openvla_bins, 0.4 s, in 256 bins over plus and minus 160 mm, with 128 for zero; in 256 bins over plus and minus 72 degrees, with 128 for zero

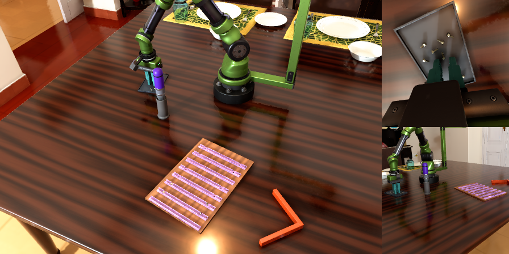R -167 -199 1416, 7 70 71, 90 26 -34, 16. Camera 819, -4 -74 -68

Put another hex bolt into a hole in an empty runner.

128 127 128 128 128 128 27
